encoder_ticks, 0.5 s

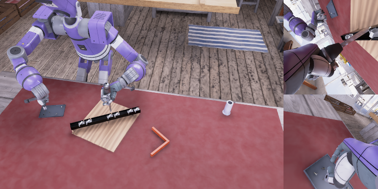R joints 114 11 -101 67 96 -108 -163, 506 -77 41, 6 4 -100, -76 -65 -7, 5, tips 18 33 106, 18 61 108, 6 44 74, -10 40 66. L joints 28 46 22 111 95 -53 -128, 547 344 196, 98 3 -21, -1 99 11, 0, tips 37 -65 102, 20 -36 70, 5 -35 70, -9 -31 65. Torso joints 357. Base. Camera 1317 710 1082, -70 -15 -70, -21 98 -1
3344,2170,904,2806,3146,818,189,5,18,33,106,18,61,108,6,44,74,-10,40,66,2368,2572,2297,3316,3128,1451,593,0,37,-65,102,20,-36,70,5,-35,70,-9,-31,65,357,0,0,2048

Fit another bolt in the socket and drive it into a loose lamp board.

3344,2171,904,2807,3146,818,189,5,18,32,106,18,60,108,6,44,74,-10,41,65,2400,2586,2275,3277,3140,1438,599,0,34,-71,99,22,-44,56,6,-42,55,-11,-43,53,357,0,0,2048
